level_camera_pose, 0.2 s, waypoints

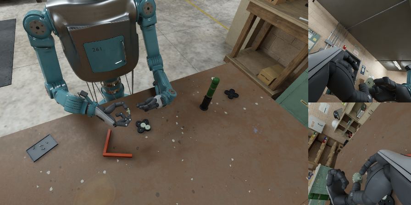R -83 560 387, 90 0 43, 39 42 -82, 12, tips 18 28 107, 18 66 107, 6 45 64. L -55 555 400, -91 -1 -42, -31 70 65, 24, tips 17 -20 107, 17 -74 108, 6 -43 74. Base. Camera 744, 2 79 61, 100 -3 0
R479640347590500543539542418012t500500500i500500500m500500500 L486639350409499458469570565024t500500500i500500500m500500500 B500500500

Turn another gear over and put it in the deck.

R483640348590500543539542418000t500504499i500497499 L486639350409499458469570565023t500499500i500501500 B500501500
